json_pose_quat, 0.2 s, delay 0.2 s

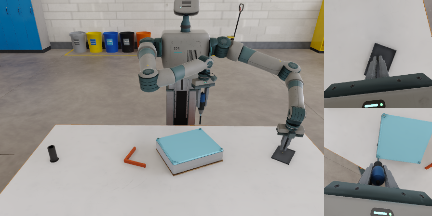R 347 89 248, -1 -1 -100, 38 -93 0, 37. L 496 559 38, -21 4 -98, 19 98 0, 8. Base. Camera 1648 -141 896, -89 0 -46, 0 100 -1
{"right": {"position": [0.347, 0.089, 0.248], "rotation": [0.003, 0.981, 0.192, -0.007], "gripper": 0.037}, "left": {"position": [0.496, 0.559, 0.038], "rotation": [0.105, -0.094, -0.990, -0.010], "gripper": 0.008}, "base": [0.000, 0.000, 0.000]}

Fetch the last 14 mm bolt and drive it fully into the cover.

{"right": {"position": [0.347, 0.089, 0.249], "gripper": 0.001}, "left": {"position": [0.496, 0.560, 0.039], "rotation": [0.104, -0.096, -0.990, -0.009], "gripper": 0.009}, "base": [0.000, 0.000, 0.001]}
